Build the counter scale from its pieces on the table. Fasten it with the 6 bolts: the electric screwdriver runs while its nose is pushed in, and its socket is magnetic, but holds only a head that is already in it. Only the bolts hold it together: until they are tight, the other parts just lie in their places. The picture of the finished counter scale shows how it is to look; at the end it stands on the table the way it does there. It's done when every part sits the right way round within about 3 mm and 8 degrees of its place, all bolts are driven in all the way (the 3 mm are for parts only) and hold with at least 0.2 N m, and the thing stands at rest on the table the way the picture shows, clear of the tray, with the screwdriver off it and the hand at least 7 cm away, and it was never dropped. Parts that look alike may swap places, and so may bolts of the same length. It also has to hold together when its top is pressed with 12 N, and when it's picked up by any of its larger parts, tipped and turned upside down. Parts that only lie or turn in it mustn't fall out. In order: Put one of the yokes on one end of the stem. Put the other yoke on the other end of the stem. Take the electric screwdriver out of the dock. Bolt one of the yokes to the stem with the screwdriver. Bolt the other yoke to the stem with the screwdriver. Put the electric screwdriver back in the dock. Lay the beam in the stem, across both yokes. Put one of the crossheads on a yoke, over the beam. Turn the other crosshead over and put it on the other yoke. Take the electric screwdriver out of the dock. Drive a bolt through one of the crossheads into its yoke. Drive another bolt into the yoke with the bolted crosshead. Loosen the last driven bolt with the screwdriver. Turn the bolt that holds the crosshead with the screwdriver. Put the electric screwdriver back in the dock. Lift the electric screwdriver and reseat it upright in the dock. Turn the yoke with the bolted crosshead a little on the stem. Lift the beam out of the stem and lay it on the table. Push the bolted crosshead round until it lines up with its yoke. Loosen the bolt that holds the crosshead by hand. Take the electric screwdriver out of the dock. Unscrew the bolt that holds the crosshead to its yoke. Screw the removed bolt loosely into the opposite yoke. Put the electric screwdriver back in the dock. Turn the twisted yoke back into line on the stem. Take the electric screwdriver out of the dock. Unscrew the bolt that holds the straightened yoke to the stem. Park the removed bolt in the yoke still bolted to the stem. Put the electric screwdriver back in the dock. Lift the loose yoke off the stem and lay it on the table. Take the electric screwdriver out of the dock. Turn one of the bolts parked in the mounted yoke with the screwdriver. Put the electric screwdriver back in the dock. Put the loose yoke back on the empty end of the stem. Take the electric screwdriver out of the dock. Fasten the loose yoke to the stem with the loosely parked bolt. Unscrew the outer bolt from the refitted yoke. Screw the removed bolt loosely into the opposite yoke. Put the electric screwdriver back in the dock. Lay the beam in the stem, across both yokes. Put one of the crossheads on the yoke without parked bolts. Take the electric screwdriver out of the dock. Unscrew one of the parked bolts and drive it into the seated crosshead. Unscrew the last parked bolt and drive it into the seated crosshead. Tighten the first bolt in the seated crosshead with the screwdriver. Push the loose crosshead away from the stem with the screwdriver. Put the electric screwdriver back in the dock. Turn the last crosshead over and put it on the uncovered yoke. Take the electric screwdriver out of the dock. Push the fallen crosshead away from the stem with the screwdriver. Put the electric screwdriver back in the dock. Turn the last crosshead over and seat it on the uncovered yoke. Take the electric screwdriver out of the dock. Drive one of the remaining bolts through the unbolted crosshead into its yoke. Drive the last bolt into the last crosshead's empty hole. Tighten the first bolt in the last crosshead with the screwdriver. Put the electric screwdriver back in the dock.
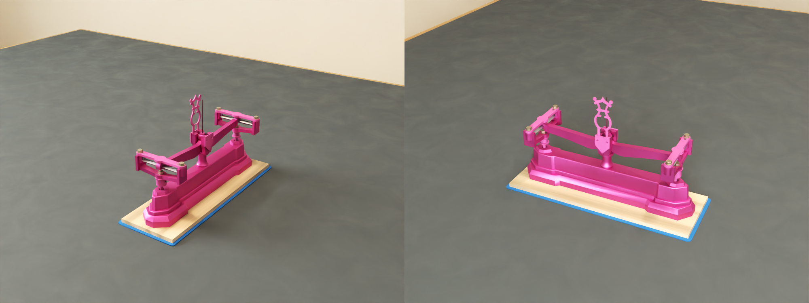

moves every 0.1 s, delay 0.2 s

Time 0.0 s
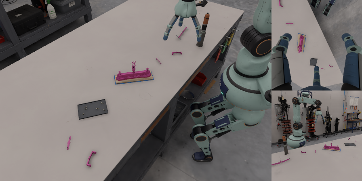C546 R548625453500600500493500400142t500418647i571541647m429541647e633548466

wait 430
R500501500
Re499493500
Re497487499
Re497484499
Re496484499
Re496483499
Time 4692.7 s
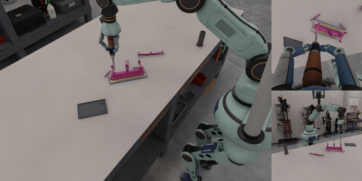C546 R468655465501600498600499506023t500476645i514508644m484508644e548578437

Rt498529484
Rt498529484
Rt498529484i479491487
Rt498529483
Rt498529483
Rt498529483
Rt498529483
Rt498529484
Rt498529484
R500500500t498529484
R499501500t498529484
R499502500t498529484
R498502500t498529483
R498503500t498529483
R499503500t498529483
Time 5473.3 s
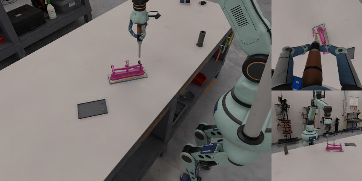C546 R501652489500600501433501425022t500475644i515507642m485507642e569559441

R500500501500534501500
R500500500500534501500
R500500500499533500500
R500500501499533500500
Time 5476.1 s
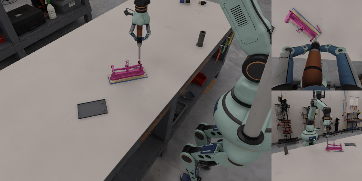C546 R503654490498600500594501535022t500475644i515507642m485507642e570559442

R500500499499530500500
R500500500499526500500
R500500499500519500500
R500499499500512500500
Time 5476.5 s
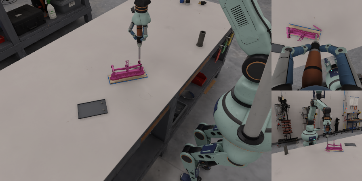C546 R503655489499600500599501487022t500475644i515507642m485507642e570559442

R501499499500506500500
R501499500
hold
hold
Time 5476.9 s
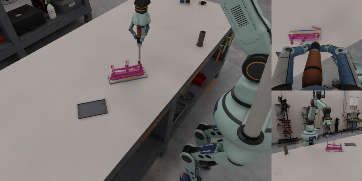C546 R503655489499600500596501472022t500475644i515507642m485507642e570559442

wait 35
Rm521482482
hold
hold
hold
hold
hold
hold
R500500501i480485485
R499500501
R499501501
R499502501
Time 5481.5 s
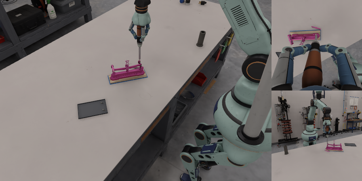C546 R503655489499600500596501472022t500475644i515507642m485507642e570559442

R499502501
R500502500
R500503500
R500503500
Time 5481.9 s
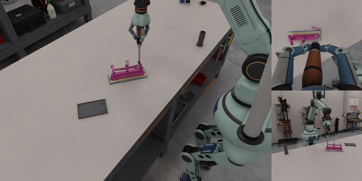C546 R503656490499600500596501472022t500475644i515508642m485507642e569560443

R500499500
hold
hold
hold
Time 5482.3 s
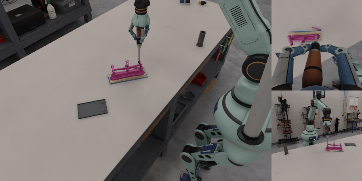C546 R503657490499600500596501472022t500475644i515508642m485507642e569560443

hold
hold
hold
hold
Ri481484485
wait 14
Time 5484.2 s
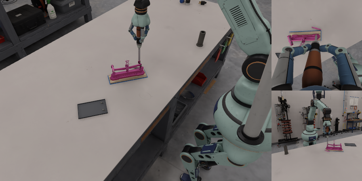C546 R503657490499600500596501472022t500475644i515507642m486507642e569560443

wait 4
R500500500500494500500
R500500501500486500500
R500500501500474500500
R500501502500462500500
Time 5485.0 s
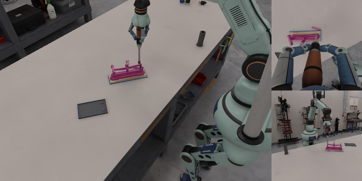C546 R503657490499600500598501478022t500475644i515507642m486507642e569560443

R500501502500457500500
R500501502500456500500
R499501502500456500500
R499501502500456500500
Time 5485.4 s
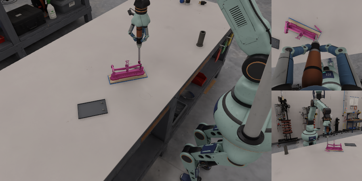C546 R503657491499600499594501534022t500475644i515507642m486507642e568560443

R499500502500455500500
R499500502500455500500
R498500502500456500500
R497500501500456500500
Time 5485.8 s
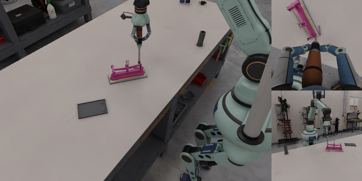C546 R503657491499600499559502581022t500475644i515507642m486507642e568561444

R497500500500455500500
R498500500500456500500
R498500500500456500500
R498500499500456500500
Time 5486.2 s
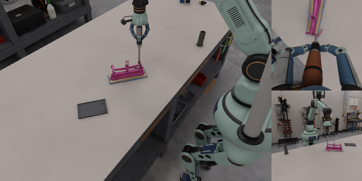C546 R502657492500600498495502600022t500475644i515507642m485507642e567562445

R498500499500455500500
R498500499500456500500
R499500498500456500500
R499500498500455500500
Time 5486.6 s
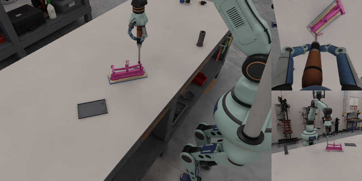C546 R501657491501600499433502574022t500475644i515507642m486507642e566563445

R499500498500456500500
R499500498500456500500
R500500498500455500500
R500500498500456500500
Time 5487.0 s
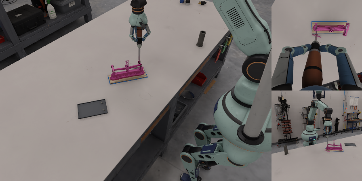C546 R500657491502600500401502516022t500475644i515507642m486507642e566563444

R501500498500456500500i480484485
R501500498500456500500
R501500498500456500500
R501500498500456500500m520482483
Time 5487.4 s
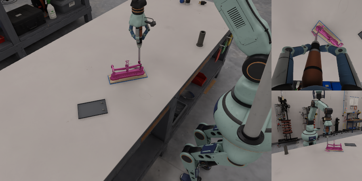C546 R500656490502600501418502443022t500475644i515507642m486507642e566562443

R502500499500455500500
R502500499500456500500
R501500499500464500500
R501500499500473500500
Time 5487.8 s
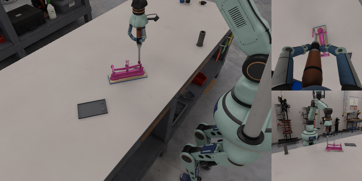C546 R501656489501600501472501404022t500475644i515507642m485507642e567561442

R501500499500484500500
R500500500
Rt500528485
hold
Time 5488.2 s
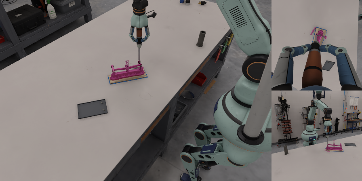C546 R502656489500600501506501400022t500475644i515507642m485507642e568560442

hold
hold
Rt500528484
hold
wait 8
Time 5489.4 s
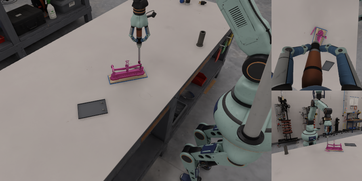C546 R501656489500600501506501400022t500475644i515507642m485507642e568560442

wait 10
R500499500
R500497500
R500493500
R500490500
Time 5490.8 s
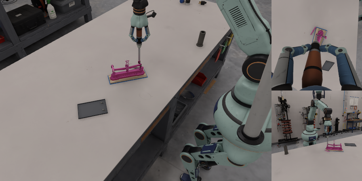C546 R501656489500600501506501400022t500475644i515507642m485507642e568560442

R500487500
R500487500
R501488500
R501490499
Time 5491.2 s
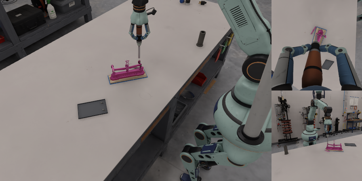C546 R501652489500600501506501400022t500475644i515507642m485507642e569559441

R500493499
R500496500
R500498500
hold
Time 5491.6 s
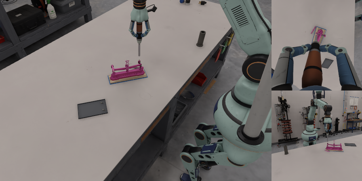C546 R502649489500600501506501400022t500475644i515507642m485507642e570558441

hold
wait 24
R500499500501502501500
R500499500501506501500
R500500500500512500500
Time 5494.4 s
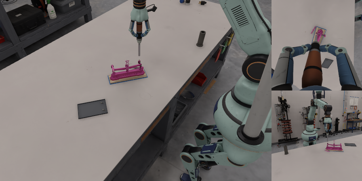C546 R502649489500600501506501400022t500475644i515507642m485507642e570558441

R499500500500518500500
R499500500500524501500
R500500499500529501500
R500500500499532501500
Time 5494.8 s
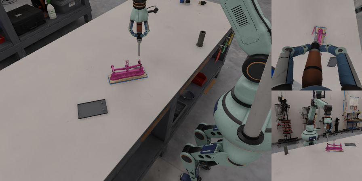C546 R501649489500600502484502401022t500475644i515507642m485507642e570558441

R500500500499533501500
R500501501500533501500
R500500501500533501500
R500500500500533501500
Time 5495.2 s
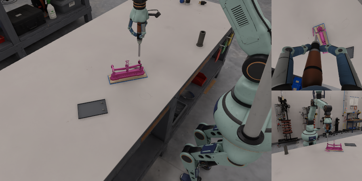C546 R501650489499600502434501425022t500475644i515507642m485507642e570558441

R500500500499533501500
R500500500499532501500
R500500501500532500500
R500500501500533500500
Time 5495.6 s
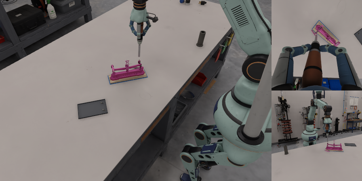C546 R501650489499600501408499460022t500475644i515507642m485507642e570558441

R500501500499533501500
R501501500499533501500
R502501501499533501500
R501500501500532501500
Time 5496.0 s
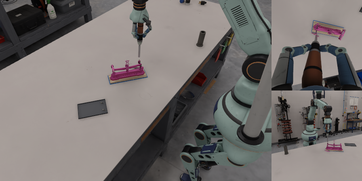C546 R501651489499600501400499510022t500475644i515507642m485507642e569559441

R501500501500533501500
R501501501499533500500
R501501501499533500500
R501501501499532501500
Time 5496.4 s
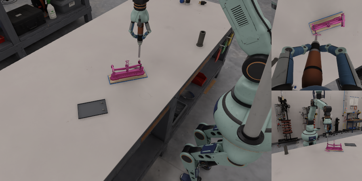C546 R502651490499600501421498562022t500475644i515507642m485507642e569559442

R501500500499533501500
R502500500499533501500
R501500500500533500500
R501500500500533500500
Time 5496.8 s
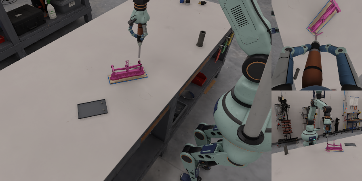C546 R502652490498600501461499592022t500475644i515507642m485507642e570559442

R501501500499533501500
R502500501499532501500
R502500500499532501500
R501500499499533500500
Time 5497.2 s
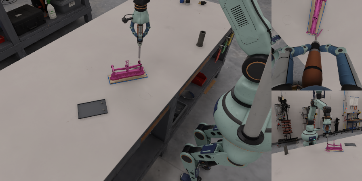C546 R503653490498600501505499600022t500475644i515507642m485507642e570559442

R501500500499533500500
R501501500500533500500
R501501499500533501500
R500501499499532501500
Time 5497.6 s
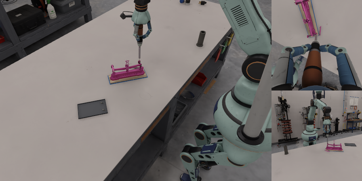C546 R503653490499600501558500582022t500475644i515507642m485507642e570559442

R500501499499533500500
R500501499499533500500
R500500499499532501500
R501500500499533501500
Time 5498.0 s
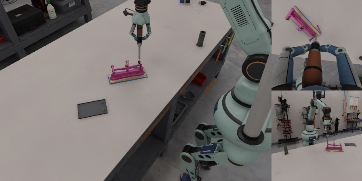C546 R503654490498600500590501543022t500475644i515507642m485507642e570559442

R501501500499533500500
R501501499499531500500m521483483
R500500499500527500500
R500500500500521500500
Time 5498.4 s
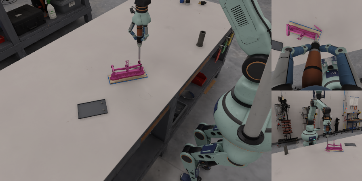C546 R503655489498600500600502496022t500475644i515507642m486507642e570559442

R499500500500514500500
R500499500500508500500
hold
R500499500
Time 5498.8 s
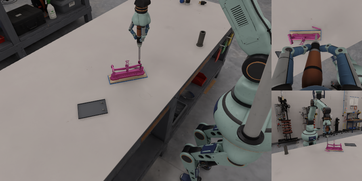C546 R503655489498600500596502473022t500475644i515507642m486507642e570559442

Ri480483484
Rm520482483
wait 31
Ri480484484
hold
hold
hold
hold
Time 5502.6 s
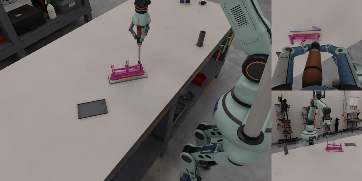C546 R503655489498600500596502472022t500475644i515507642m486507642e570559442

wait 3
R500500500
R501501500
R501502500
R500502500
R500503499
R500499500
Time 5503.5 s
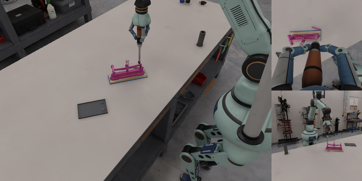C546 R503656489498600500596502472022t500475644i515507642m486507642e570559442

Rt500528485
hold
hold
hold
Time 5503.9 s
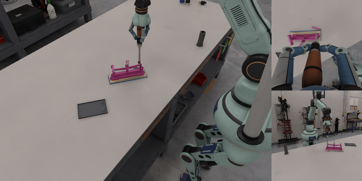C546 R503656490498600500596502472022t500475644i515507642m486507642e570559442

hold
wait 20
R500499499
R500498499
R500497500
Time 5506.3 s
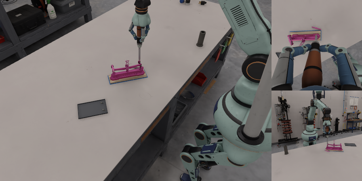C546 R503656489498600500596502472022t500475644i515507642m486507642e570559442

R499498501
hold
R500501501
R500502501
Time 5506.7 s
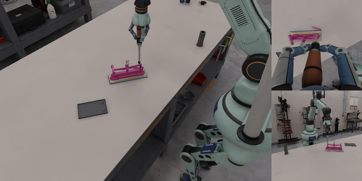C546 R503655490498600500596502472022t500475644i515507642m486507642e569559442

R500502500
R500501499
R500498500
hold
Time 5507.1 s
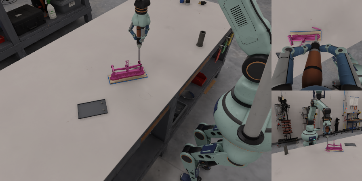C546 R503656490498600500596502472022t500475644i515507642m486507642e569559442

hold
hold
hold
hold
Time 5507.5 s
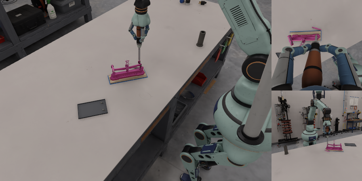C546 R503656490498600500596502472022t500475644i515507642m486507642e569559442

hold
hold
hold
hold
hold
hold
hold
Rt500528484
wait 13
R500498499
R500497499
hold
R501499500
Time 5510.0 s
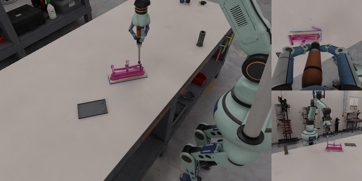C546 R503656490498600500596502472022t500475644i515507642m486507642e569559442

R501501499
R500502499
R500502500
R500499500
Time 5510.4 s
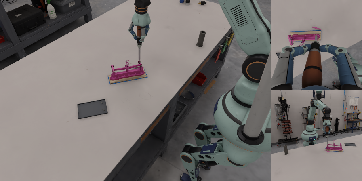C546 R503656489498600500596502472022t500475644i515507642m486507642e569559442

hold
Rm520481483
hold
hold
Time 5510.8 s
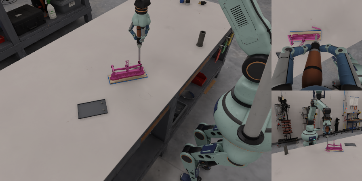C546 R503656489498600500596502472022t500475644i515507642m486507642e569559442

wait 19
Rm520482483
hold
hold
hold
R500498500
R500497500
hold
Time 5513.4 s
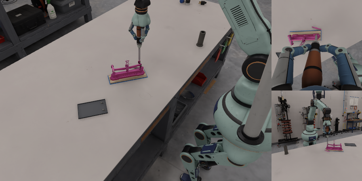C546 R503656489498600500596502472022t500475644i515507642m485507642e569559442

R500499501
R500501501
R500502500
R500502500
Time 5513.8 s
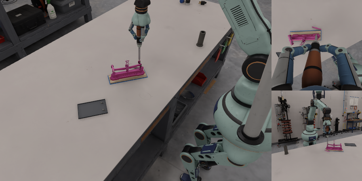C546 R503655490498600500596502472022t500475644i515507642m485507642e569559442

R500502500
R500499500
hold
hold
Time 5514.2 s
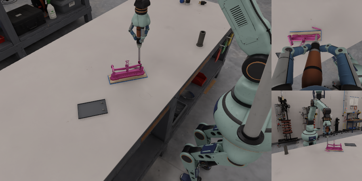C546 R503656490498600500596502472022t500475644i515507642m486507642e569560443

hold
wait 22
R501499500500497500500
R501499500500490500500
R500500501500481500500t500528485
